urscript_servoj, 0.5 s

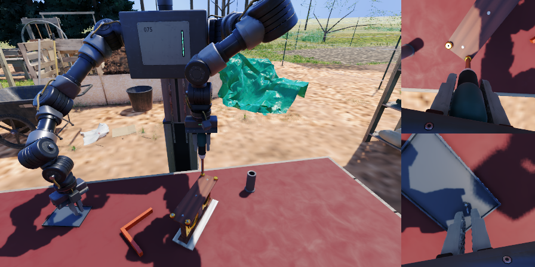R joints 47 29 -68 54 -65 -27 41, 526 -326 33, 0 0 -100, -87 49 0, 10. L joints 100 18 -127 120 -56 -7 8, 415 164 265, 0 0 -100, 2 -100 0, 34. Torso joints 910. Base. Camera 1036 199 665, -88 -5 -48, -5 100 -2
servoj([0.8276, 0.5041, -1.1874, 0.9370, -1.1403, -0.4799, 0.7117]) # right
rq_move(231) # right
servoj([1.7481, 0.3171, -2.2094, 2.1004, -0.9828, -0.1279, 0.1326]) # left
rq_move(176) # left
set_torso([0.910])
set_base([0.000, 0.000, 0.0000])

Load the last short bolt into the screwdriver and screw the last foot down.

servoj([0.8224, 0.4841, -1.1960, 0.8871, -1.1091, -0.4675, 0.6813]) # right
servoj([1.7373, 0.3193, -2.2133, 2.0881, -0.9767, -0.1309, 0.1192]) # left
rq_move(198) # left
set_base([0.000, 0.000, 0.0001])
